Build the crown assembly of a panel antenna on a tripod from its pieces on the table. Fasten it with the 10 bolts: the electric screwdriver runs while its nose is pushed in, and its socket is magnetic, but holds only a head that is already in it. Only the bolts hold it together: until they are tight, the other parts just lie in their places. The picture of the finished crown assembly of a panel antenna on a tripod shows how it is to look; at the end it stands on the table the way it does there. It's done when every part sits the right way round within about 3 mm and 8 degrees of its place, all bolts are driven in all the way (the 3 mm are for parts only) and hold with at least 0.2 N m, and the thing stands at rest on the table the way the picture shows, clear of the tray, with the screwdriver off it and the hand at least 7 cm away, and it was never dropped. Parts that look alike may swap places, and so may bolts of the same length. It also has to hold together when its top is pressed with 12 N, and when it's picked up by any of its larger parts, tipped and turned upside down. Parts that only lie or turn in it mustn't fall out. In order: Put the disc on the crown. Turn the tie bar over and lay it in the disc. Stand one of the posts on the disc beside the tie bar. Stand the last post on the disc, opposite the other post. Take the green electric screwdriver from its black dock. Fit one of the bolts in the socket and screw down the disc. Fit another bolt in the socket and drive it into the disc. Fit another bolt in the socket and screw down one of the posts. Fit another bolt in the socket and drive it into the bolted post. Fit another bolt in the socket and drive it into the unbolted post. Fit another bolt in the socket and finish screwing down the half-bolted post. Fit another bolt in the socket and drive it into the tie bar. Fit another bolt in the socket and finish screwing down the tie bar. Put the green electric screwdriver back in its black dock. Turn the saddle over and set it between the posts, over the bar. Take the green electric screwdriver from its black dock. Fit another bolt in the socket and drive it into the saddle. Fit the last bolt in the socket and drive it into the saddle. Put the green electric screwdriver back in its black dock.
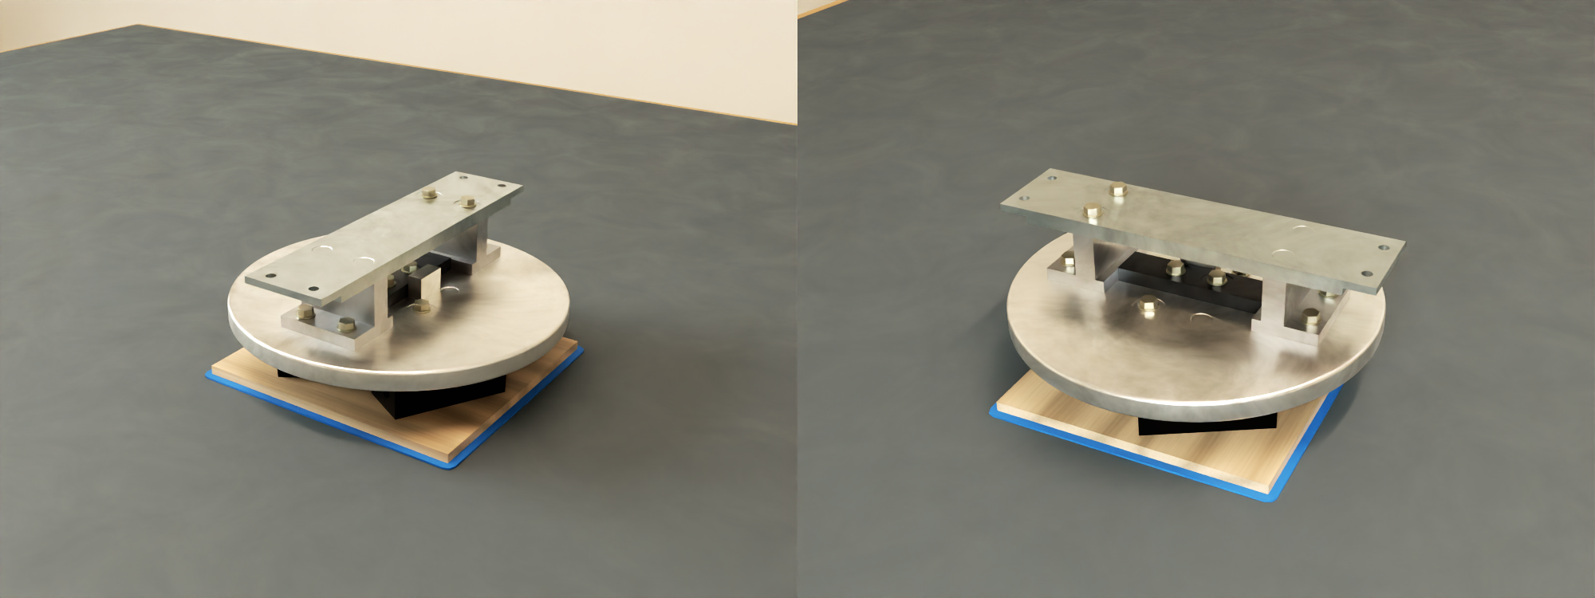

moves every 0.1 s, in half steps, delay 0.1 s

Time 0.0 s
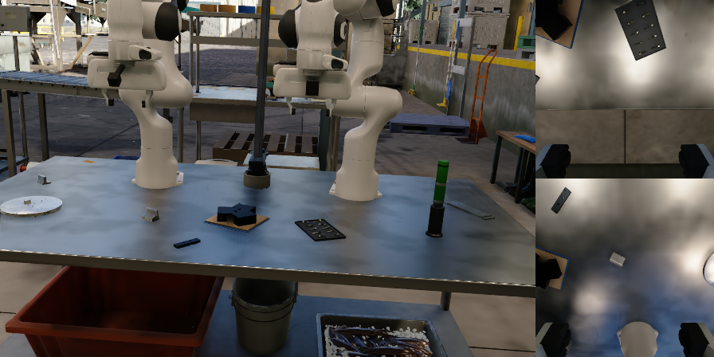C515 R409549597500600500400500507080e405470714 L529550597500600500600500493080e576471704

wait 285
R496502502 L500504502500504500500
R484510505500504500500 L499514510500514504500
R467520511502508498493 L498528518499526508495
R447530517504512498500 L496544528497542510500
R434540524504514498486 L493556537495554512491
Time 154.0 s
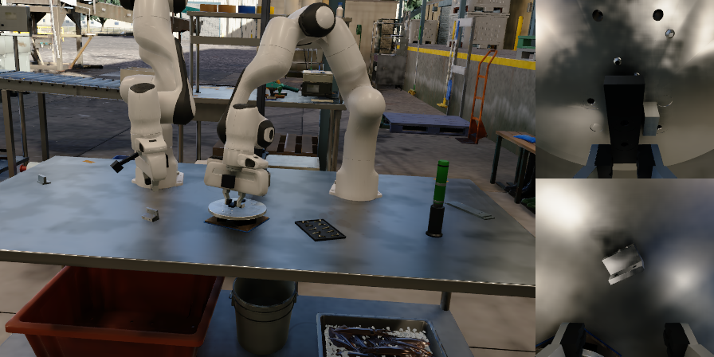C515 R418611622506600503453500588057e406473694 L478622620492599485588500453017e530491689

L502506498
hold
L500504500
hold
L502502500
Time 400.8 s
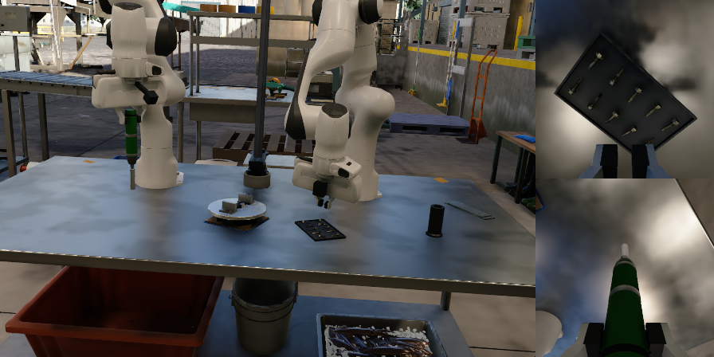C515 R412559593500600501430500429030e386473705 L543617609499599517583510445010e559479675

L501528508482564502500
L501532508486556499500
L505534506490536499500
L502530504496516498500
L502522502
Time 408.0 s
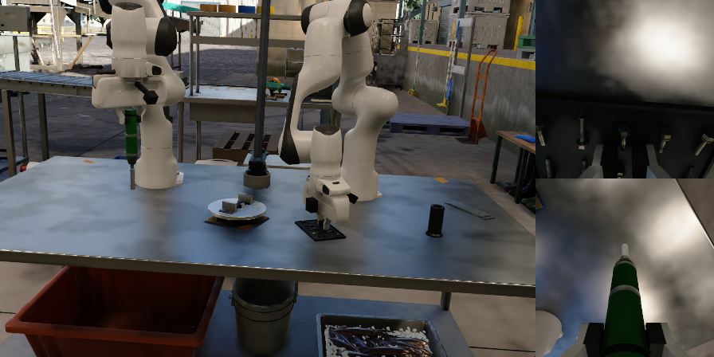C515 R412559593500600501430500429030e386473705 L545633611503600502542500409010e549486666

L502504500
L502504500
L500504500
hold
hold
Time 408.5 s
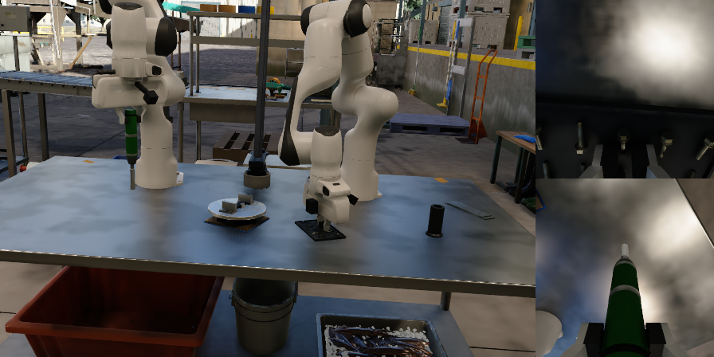C515 R412559593500600501430500429030e386473705 L545634611503600502542500409010e549487665

L500502500
hold
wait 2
L498502502
hold
hold
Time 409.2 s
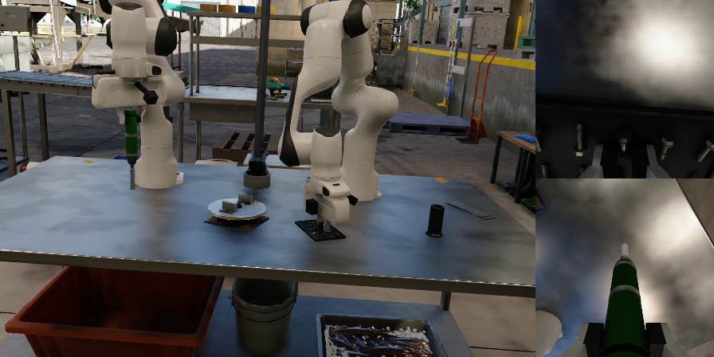C515 R412559593500600501430500429030e386473705 L545635611503600502542500409010e549487665

L500502500
L502504500
L502504500500500500490
hold
L502504500500500500500
hold
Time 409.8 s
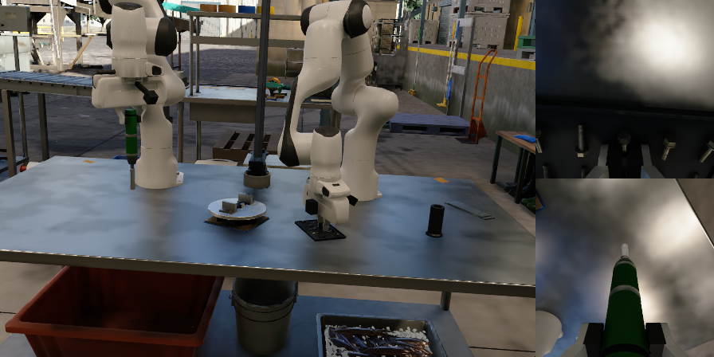C515 R412559593500600501430500429030e386473705 L545635611503600502542500409003e549487665

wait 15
L502502500
L500494502
L498484502500496502500
L494472501501486508500
L488466501501472516500
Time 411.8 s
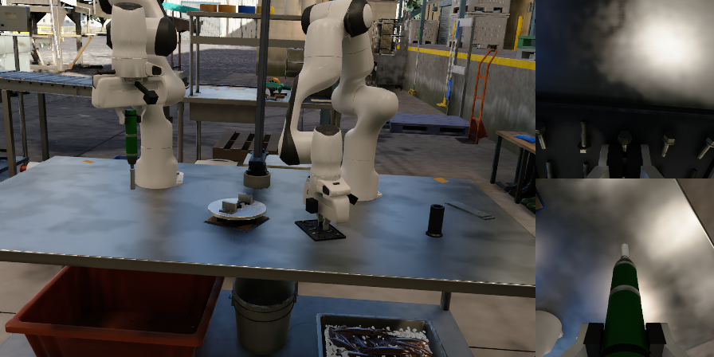C515 R412559593500600501430500429030e386473705 L544633611502600501543500410003e550486666

L480462500504456524500
L476464500509444529500
L472466502513436535500e534482517
L470468503519434536500
L468468503523434538500
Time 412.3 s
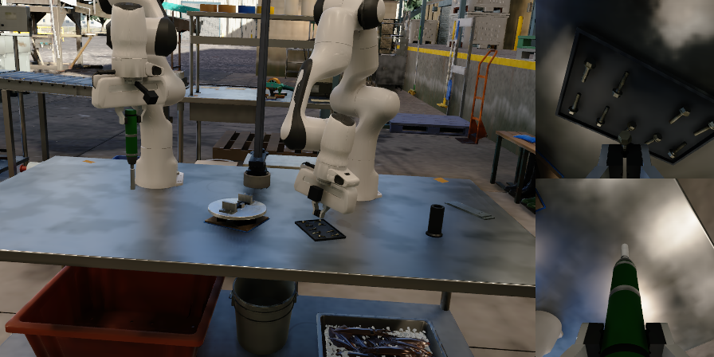C515 R412559593500600501430500429030e386473705 L539624612479598503574518435003e560480670

L470470503527436538500
L470470501531438537500
L468472501537442537500
L468470501541444537500
L470470503545446536500
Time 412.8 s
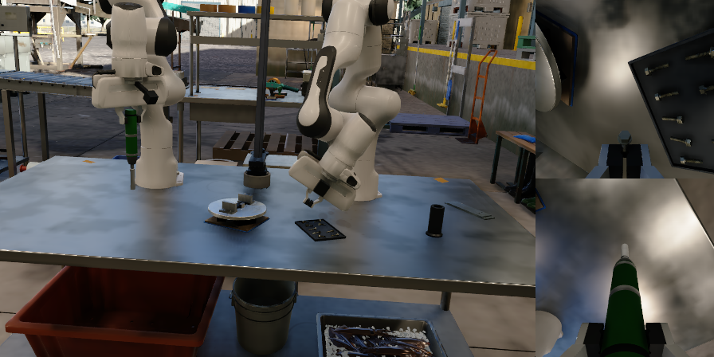C515 R412559593500600501430500429030e386473705 L531616612446584505584554494003e566477673

L470468503549448536500
L470470503553452536500
L470470501555458535500
L470474501557462537500
L470472501561464537500
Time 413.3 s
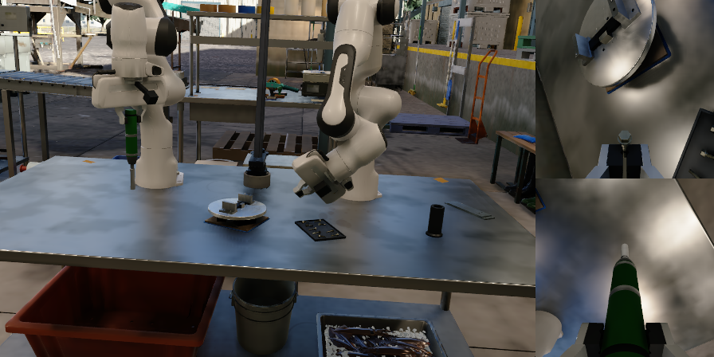C515 R412559593500600501430500429030e386473705 L523608613420560506552564556003e570477672

L474472500565468535500
L472468500565474535500
L472470502565478535500
L476474504561484533500
L484480503551490528500
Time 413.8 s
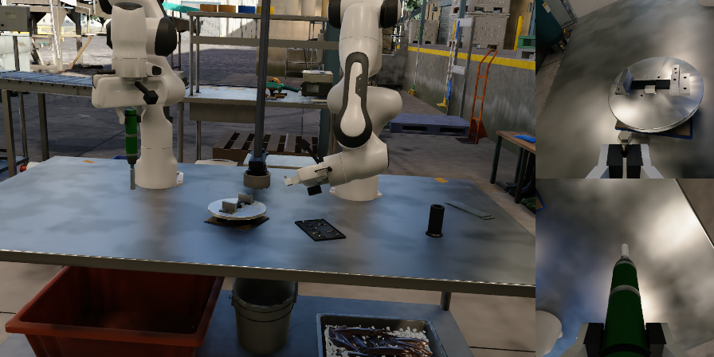C515 R412559593500600501430500429030e386473705 L515600613404529507515528595003e570480666

L490484501536494521500
L492490503523496512500
L496494502511498507500
hold
hold
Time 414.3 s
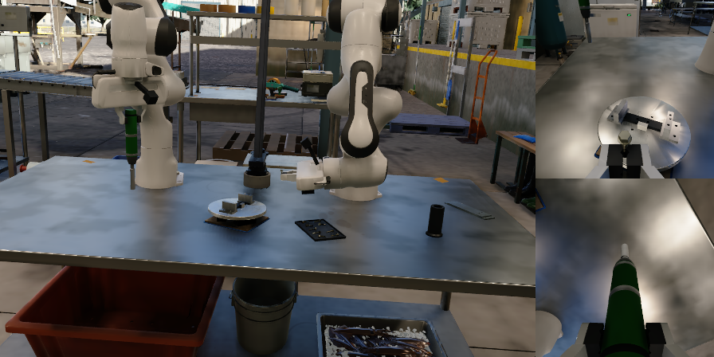C515 R412559593500600501430500429030e386473705 L512597614401511507507500600003e569482661

hold
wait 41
R504498502
R516494505500506500500
R535488509500512500500
R555484513500518500500
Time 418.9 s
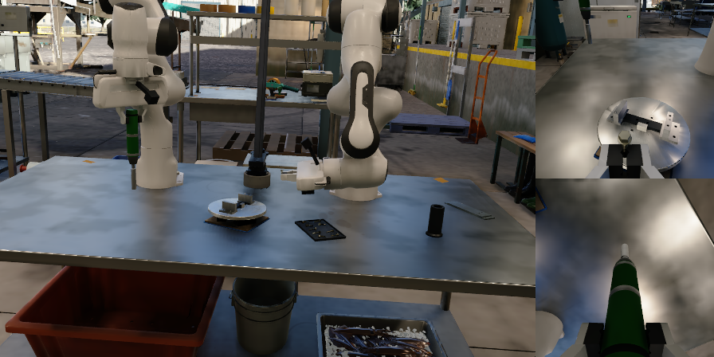C515 R413559593500600501429500430030e386473705 L512597614401510507507500600003e569483661

R572482518500522500500
R588480519500526500500
R598478520500528500500e518498494
R598476518500530500500
R594474516500530500500
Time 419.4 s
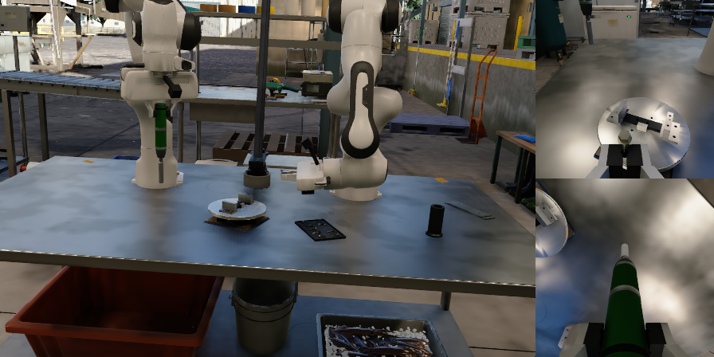C515 R433554598500600500415500447030e390472705 L512597614401510507507500600003e569483661

R594474518502530500500
R596474520500530500500
R596474520500530498500
R598474520500528498500
R596474520500528500500
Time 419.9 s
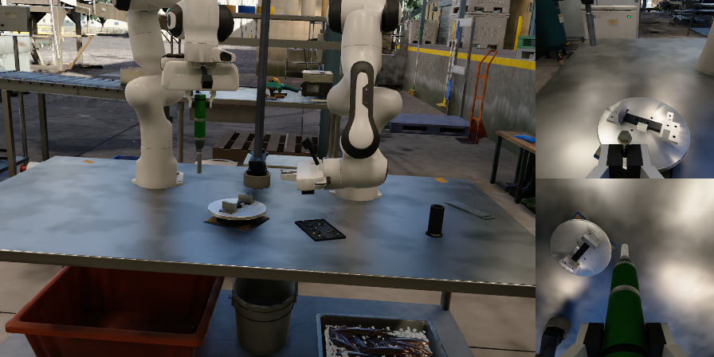C515 R458548602500600500403500474030e398471703 L512597614401510507507500600003e569483661

R598478522500530500500
R598480522500530500500
R600482521500530500500
R600482521500530498500
R600482519500530498500
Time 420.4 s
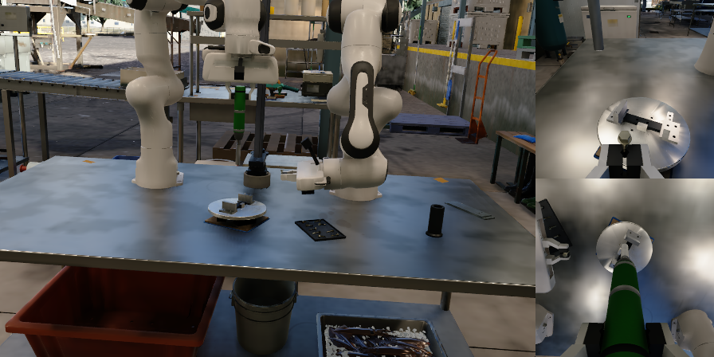C515 R484542608499600501400499503030e410472701 L512597614401510507507500600003e569483661

R598482518500530500500
R592488516500528500500
R578502515500524500500
R557514511500516498500
R529520508500508498500
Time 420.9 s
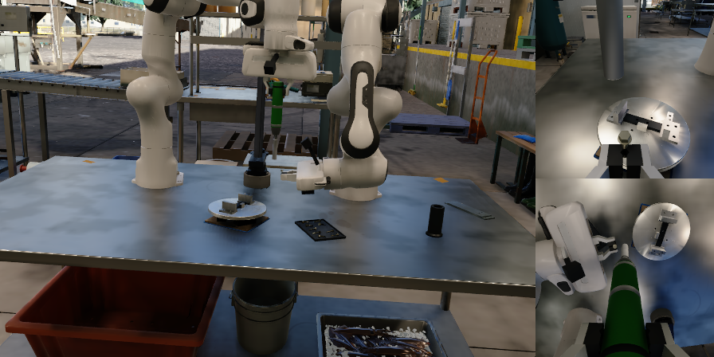C515 R509539613499600501404499529030e425475697 L512597614401510507507500600003e569483661

R506518501
R498510500
R498504498
hold
hold
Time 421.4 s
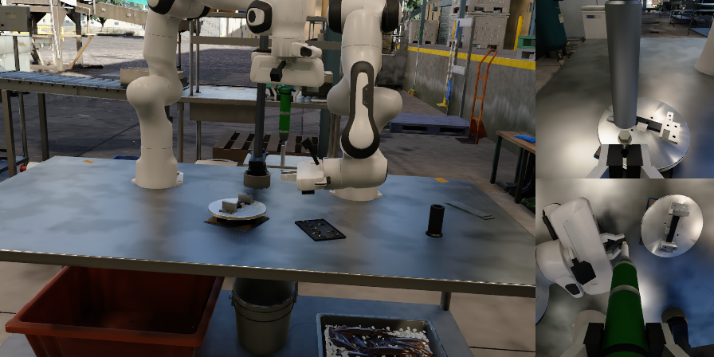C515 R513543614500600501406500533030e427476697 L512597614401510507507500600003e569483661

hold
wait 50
R500500502
R500506502
R498510502
R498508500
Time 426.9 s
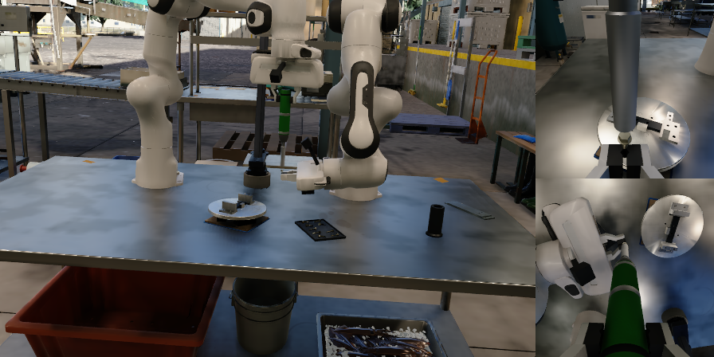C515 R512544614500600501405500533030e427476697 L512597614401510507507500600003e569483661

R500504500
R502504500
R500506500
R500508500
R500508500
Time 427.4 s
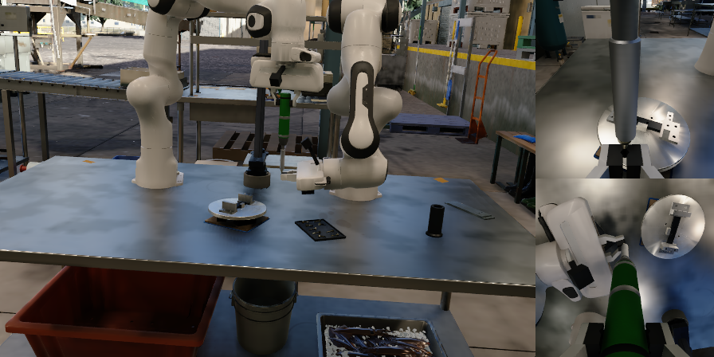C515 R512546614500600501405500533030e427476697 L512597614401511507507500600003e569483661

R500508500
R500510498
R498512498
R498514500
R498514500
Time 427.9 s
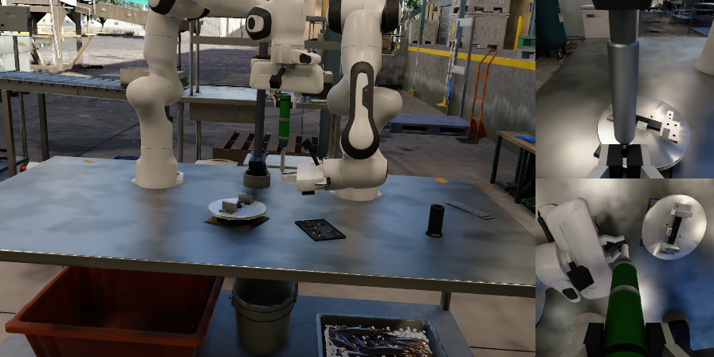C515 R512548613501600501405500533030e428476696 L512597614401511507507500600002e569483660

R500514500
R498514500
R498512502
hold
hold
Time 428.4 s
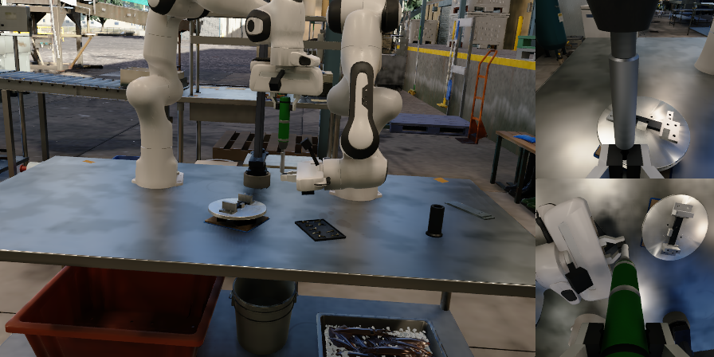C515 R512549614501600501405501533030e427476696 L512597614401511507507500600003e569483661

hold
R500504500
R500500500
R500498500
hold
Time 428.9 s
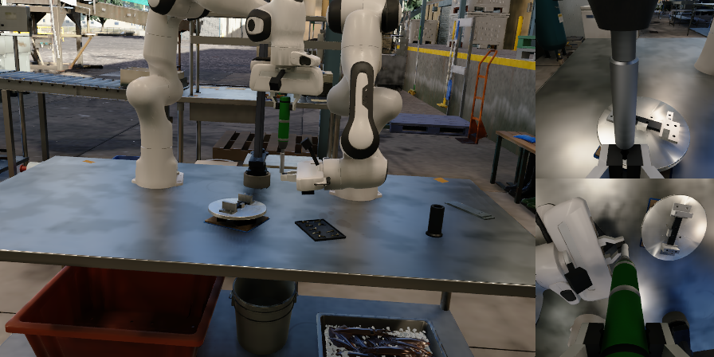C515 R512549614500600501405500533030e428476696 L512597614401511507507500600003e569483661

L500498500
hold
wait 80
L500498500500500500514
L500498500500500500508
hold
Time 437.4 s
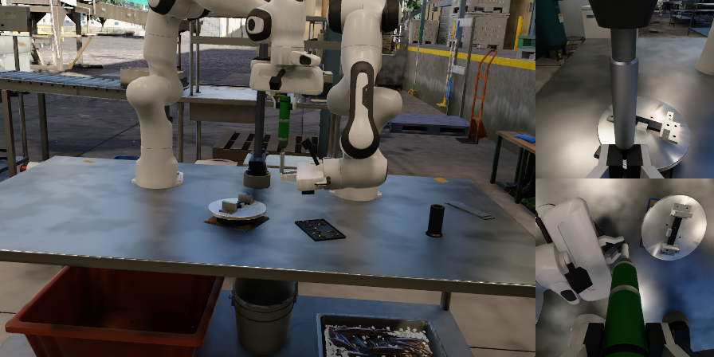C515 R512549614500600500405500533030e427476696 L512597614401511507507500600005e569483661

L500500500
R492500501 L504500500
R478498502 L510498499
R457504508 L522496498498500498500
R437514519 L536498497494500497500
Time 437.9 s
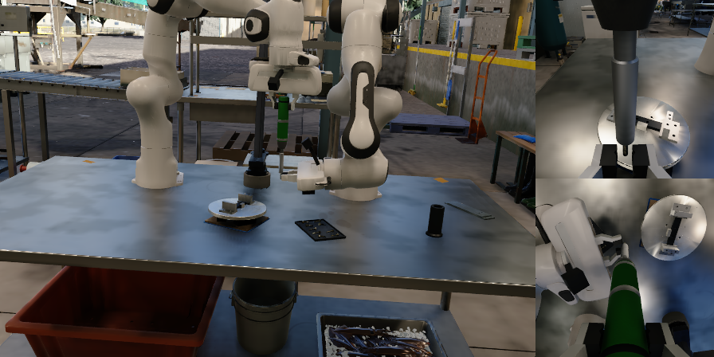C515 R510549614501600500405501533030e426475697 L513597614401510507507500600011e570483661

R425524533 L542504496479504490500
R417532539 L540510495460508481500
R413540544e420488521 L530516495444512475500
R415542543 L520522496437518469500
R427550538 L514524495435522465500
